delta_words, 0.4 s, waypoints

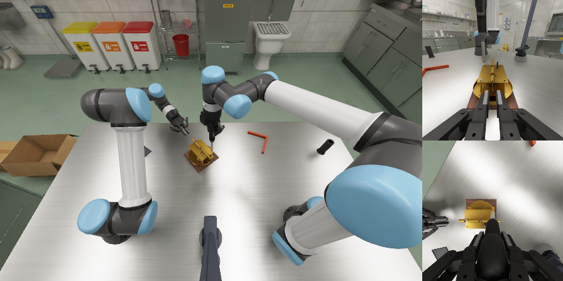R 5 583 493, 0 100 1, 64 1 -77, 35. L -152 747 625, 63 21 -75, -76 0 -65, 12. Camera 856, 0 80 60, 100 0 0

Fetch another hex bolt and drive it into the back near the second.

R down 5 near 1 tipnear 1 close 10 L right 0
